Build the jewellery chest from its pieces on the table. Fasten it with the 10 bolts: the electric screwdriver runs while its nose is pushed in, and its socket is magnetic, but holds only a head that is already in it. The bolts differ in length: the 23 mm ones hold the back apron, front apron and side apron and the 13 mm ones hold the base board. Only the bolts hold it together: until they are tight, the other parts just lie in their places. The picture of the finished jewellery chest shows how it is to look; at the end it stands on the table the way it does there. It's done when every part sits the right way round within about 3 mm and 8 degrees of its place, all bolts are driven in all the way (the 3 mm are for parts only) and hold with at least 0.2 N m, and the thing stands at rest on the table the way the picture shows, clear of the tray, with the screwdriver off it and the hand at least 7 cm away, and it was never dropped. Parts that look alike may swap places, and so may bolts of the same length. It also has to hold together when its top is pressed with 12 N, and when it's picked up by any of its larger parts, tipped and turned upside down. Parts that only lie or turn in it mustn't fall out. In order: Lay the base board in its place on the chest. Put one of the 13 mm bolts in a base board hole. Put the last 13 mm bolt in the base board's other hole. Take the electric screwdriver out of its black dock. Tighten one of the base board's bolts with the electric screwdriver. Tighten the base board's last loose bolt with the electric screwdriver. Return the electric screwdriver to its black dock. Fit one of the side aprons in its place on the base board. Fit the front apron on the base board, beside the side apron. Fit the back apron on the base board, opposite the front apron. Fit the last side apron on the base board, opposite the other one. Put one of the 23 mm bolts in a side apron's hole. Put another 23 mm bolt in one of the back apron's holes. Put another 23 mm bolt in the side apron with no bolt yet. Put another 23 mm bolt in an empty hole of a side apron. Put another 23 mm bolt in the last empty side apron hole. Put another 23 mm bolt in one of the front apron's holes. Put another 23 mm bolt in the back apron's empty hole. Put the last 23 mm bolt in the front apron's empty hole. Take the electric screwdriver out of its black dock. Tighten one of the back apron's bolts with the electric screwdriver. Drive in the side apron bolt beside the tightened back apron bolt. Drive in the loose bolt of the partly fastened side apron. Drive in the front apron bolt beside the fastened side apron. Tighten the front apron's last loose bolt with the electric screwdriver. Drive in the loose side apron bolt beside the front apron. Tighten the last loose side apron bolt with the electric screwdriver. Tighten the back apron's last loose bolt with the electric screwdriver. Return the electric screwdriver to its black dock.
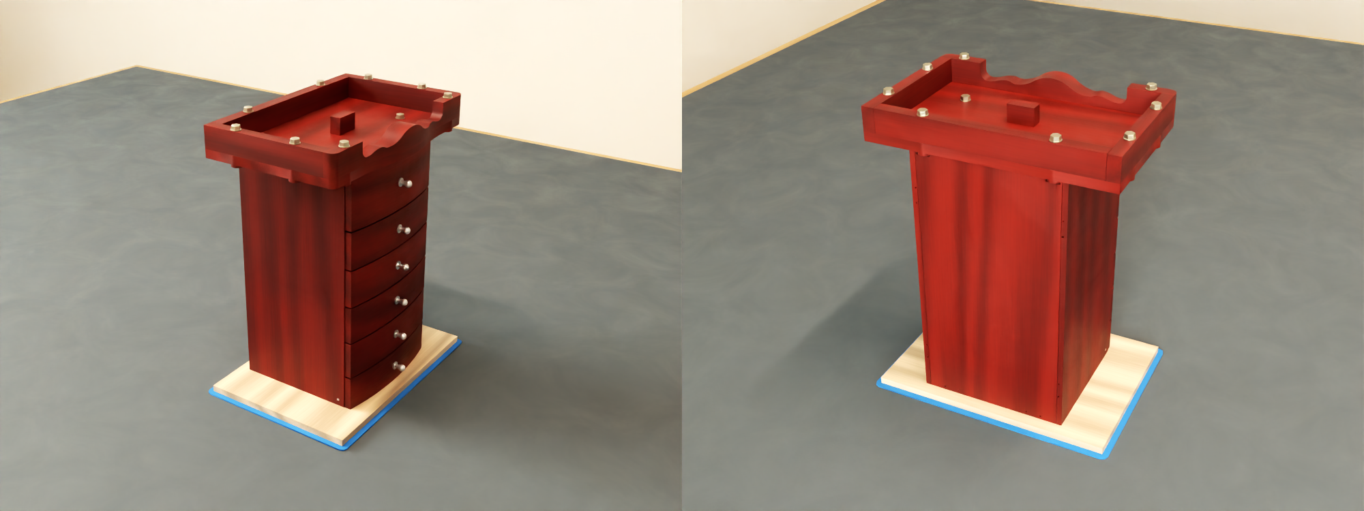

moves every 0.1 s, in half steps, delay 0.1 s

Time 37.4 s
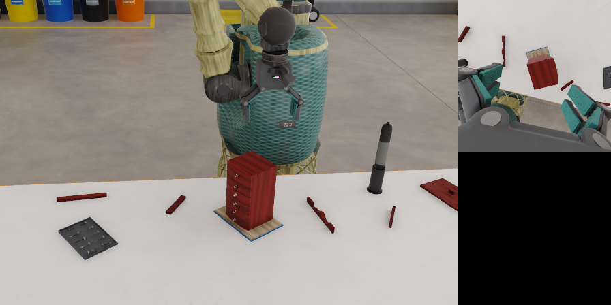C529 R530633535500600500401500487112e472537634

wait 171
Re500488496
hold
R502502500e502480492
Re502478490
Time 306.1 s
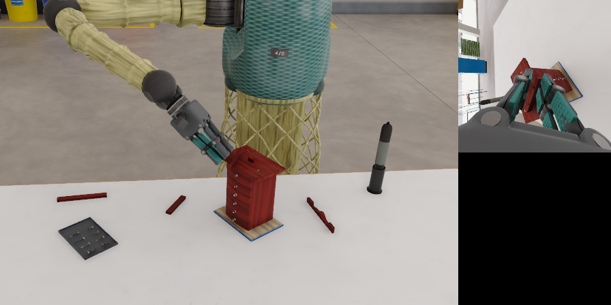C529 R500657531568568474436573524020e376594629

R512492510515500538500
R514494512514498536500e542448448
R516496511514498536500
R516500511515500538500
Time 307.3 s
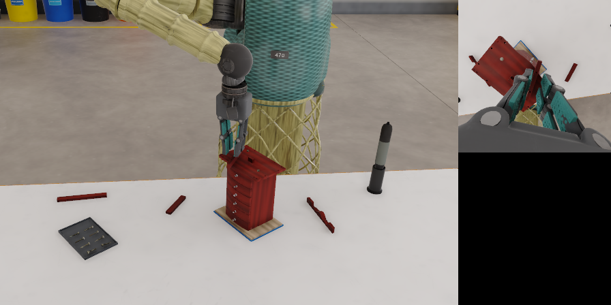C529 R508656538501600499407501536020e408563597

R501508504
hold
hold
hold
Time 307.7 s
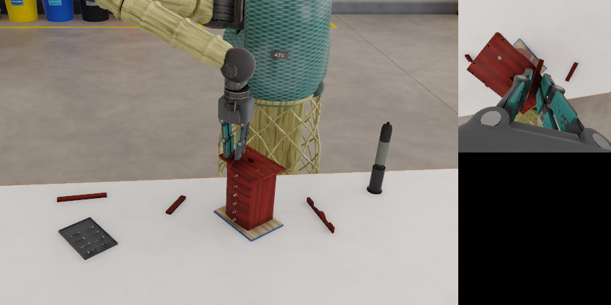C529 R508658538500600500407500535020e409563596

hold
hold
hold
hold
hold
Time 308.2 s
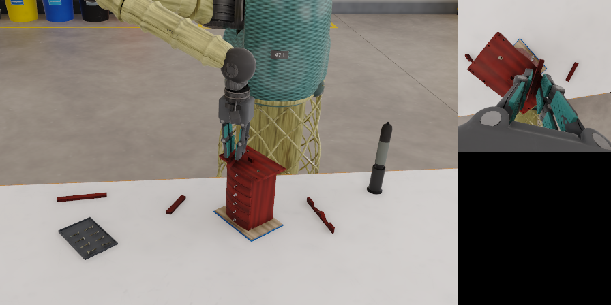C529 R508658538500600500406500535020e409563596

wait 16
R502500500500500502500
R502504502
R502508502
R500510502
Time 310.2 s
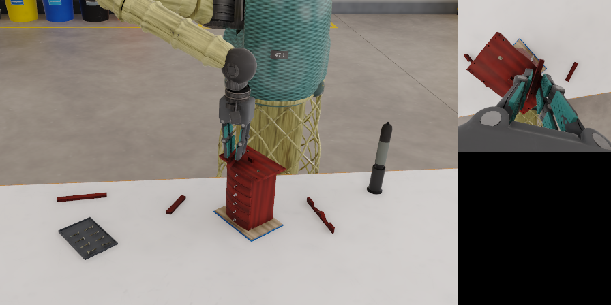C529 R509658538499600500406499535020e410563595

R500508500
R502508500
R502508500
R500508500
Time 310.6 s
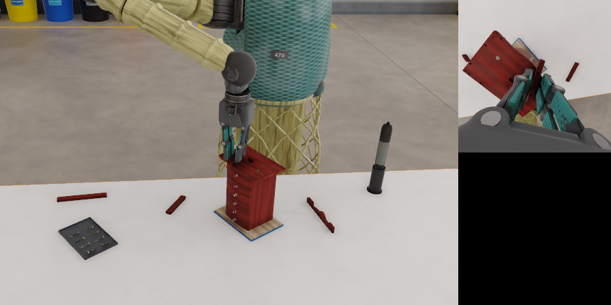C529 R509660538499600500406499535020e410564595

R500506502
hold
hold
hold
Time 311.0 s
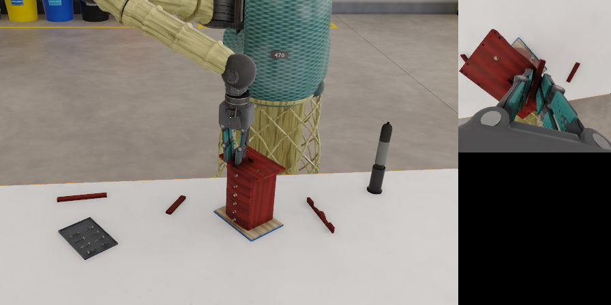C529 R509662538499600500406499535020e410564594

hold
hold
R500500500500500500480
hold
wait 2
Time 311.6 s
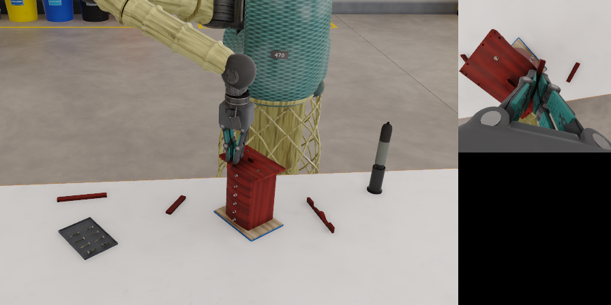C529 R509662538499600500406499535008e410564594

R502500500
Re498508498
hold
hold
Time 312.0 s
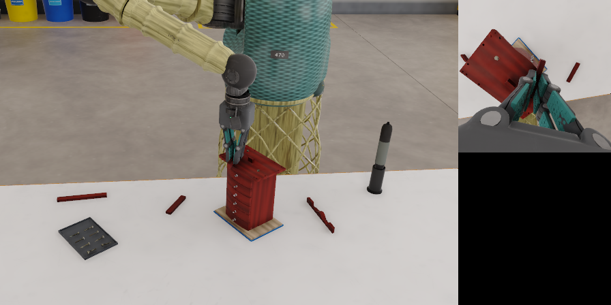C529 R509662538499600500406499535008e410565594

hold
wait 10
R501494504500502500500
R500482510500504500500
R501478516500512500500
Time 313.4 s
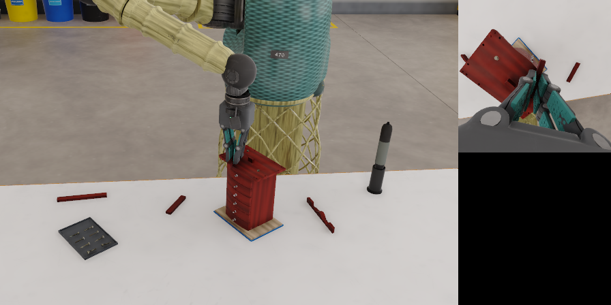C529 R509662539499600500407499536008e410565594

R500482524500524500500
R501490530502532500500e492490512
R501492530502534500500
R501494530500536500500
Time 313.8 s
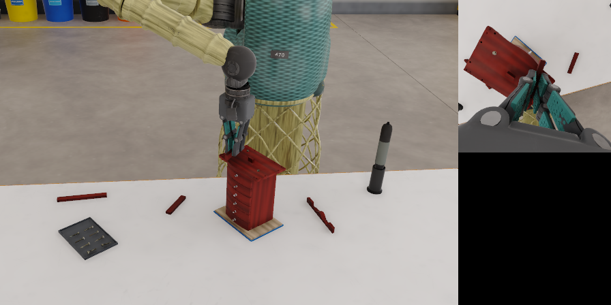C529 R509658543499600500413499550008e408562597

R503496530500536500500e493492509
R503500530500534502500
R501506530500530502500
R500510524500522500500
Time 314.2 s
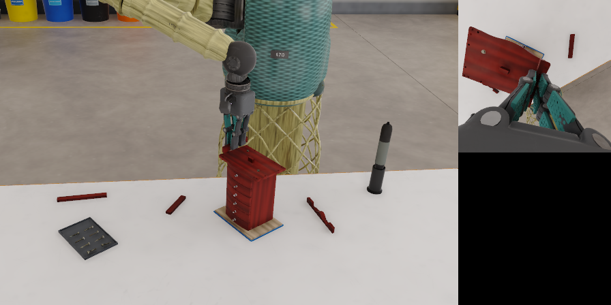C529 R509657550499600500430499571008e407559599

R501516516e494510501
R501514506
hold
hold
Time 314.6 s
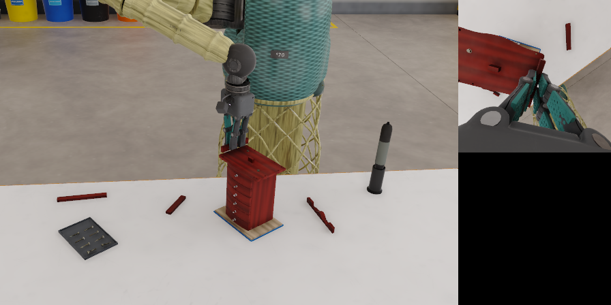C529 R509660554499600500437499578008e407560599

hold
hold
hold
hold
hold
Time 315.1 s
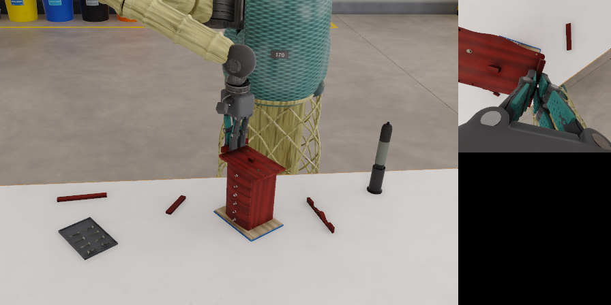C529 R509660553499600500437499577008e407560599

hold
R500500500
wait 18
R502502500500502500500
hold
R502504500
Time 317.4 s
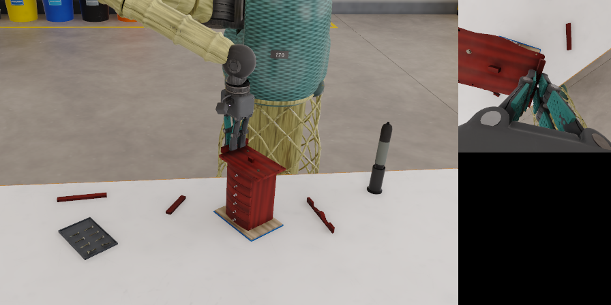C529 R509661553499600500437499578008e407560599

hold
R500504500
hold
R500504502
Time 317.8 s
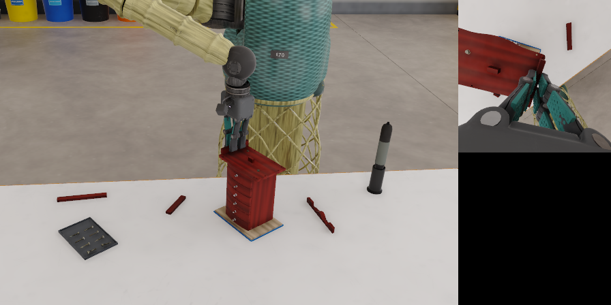C529 R509661553499600500437499578008e407560599

hold
R502504502
hold
R502504500
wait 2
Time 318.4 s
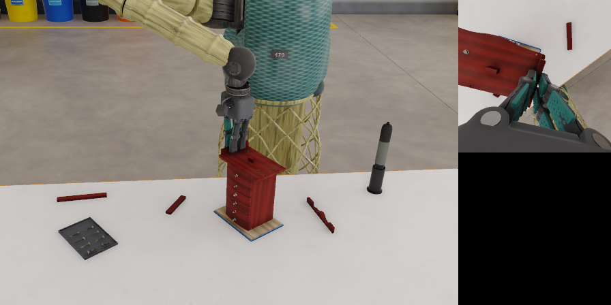C529 R509662553499600500437499578008e407560599

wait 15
R502504500500500500515
R502502500500500500510
R500500500
hold
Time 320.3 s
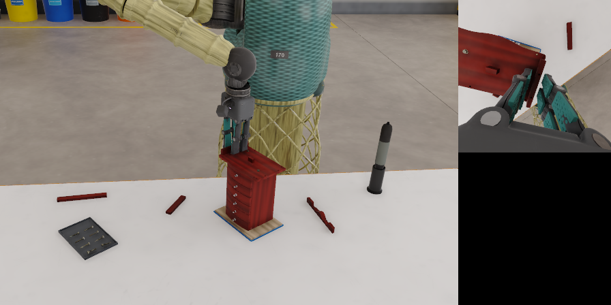C529 R509662553499600501437499578018e407561598

hold
hold
hold
hold
hold
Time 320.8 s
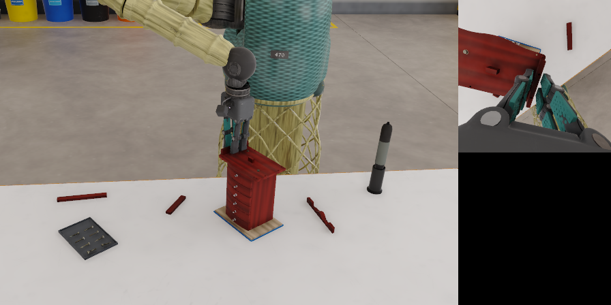C529 R509662553499600500437499578018e407560599

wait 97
R502496500
R502484500
R504472499
R522468496500496500500e511488496
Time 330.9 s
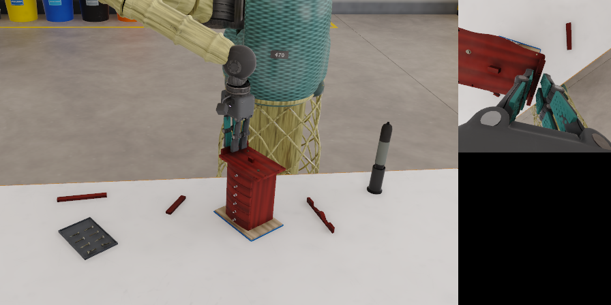C529 R509660553499600500437499578018e407560599

R544470495500490500507
R567482491500480500500e550492461
R583494486500470500500
R591500485500466500500e572500445
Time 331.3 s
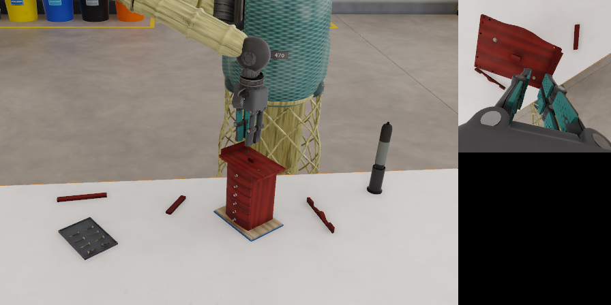C529 R520655552499600500429499571025e413557595

R591500485500464500500
R591500486500464500500e575506451
R591502486500464498500
R591508484500464498500e573514455
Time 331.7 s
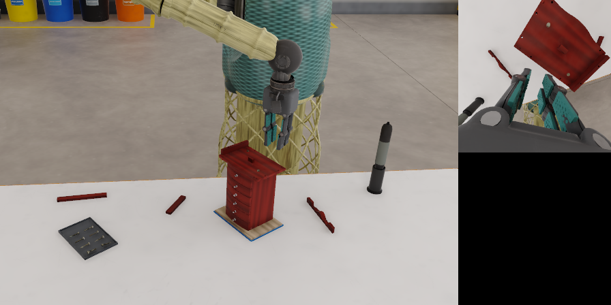C529 R539655548499600500413499549025e430557583

R587518485500464498500
R583532486500464498500e574528457
R575546487498464500500
R563560489498464500500e561544465
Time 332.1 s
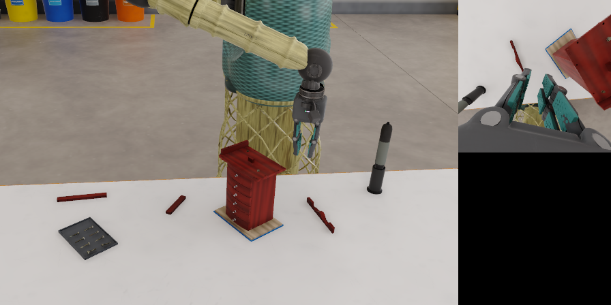C529 R558660545499600501403499524025e447561574

R551572491500464498500
R537580494500464498500e538556473
R526584496498464498500
R518590499498464498500e525558481
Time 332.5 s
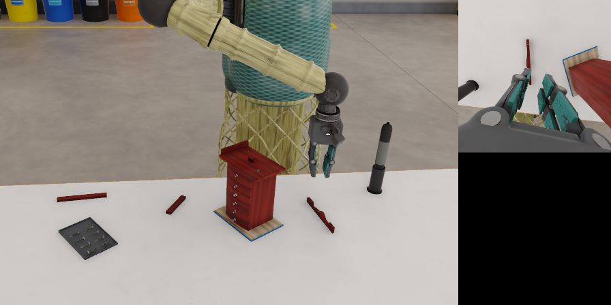C529 R568676543499600501400499497025e459571567

R516590497500466498500
R512586500500470500500e522556486
R510578498498476500500
R508564501498484500500e517542491
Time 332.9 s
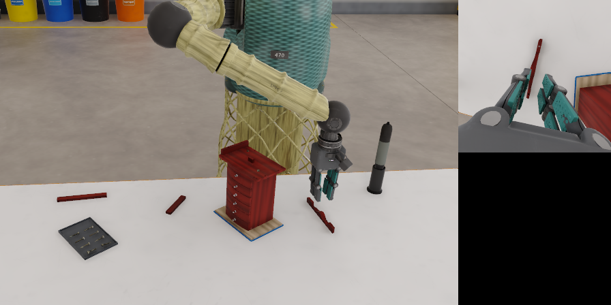C529 R572695543499600500404499473025e465583563

R506550501
R504536499500498498500
R502526500
R502510500
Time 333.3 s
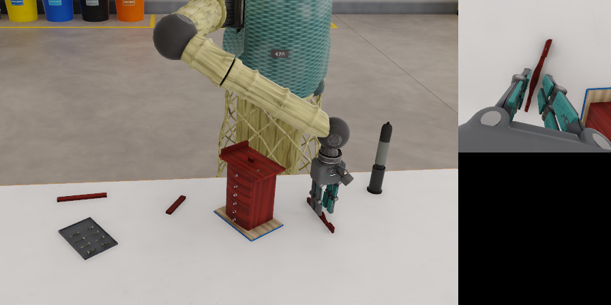C529 R573705543499600500405500468025e469591561

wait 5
R500500500
hold
hold
hold
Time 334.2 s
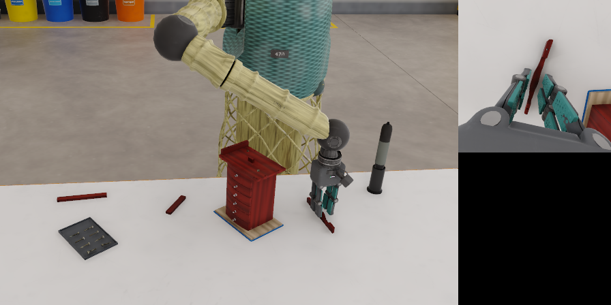C529 R573706543500600500405500468025e469591561

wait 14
R500502500
R500504500
R500508500
R500508500
R500508502
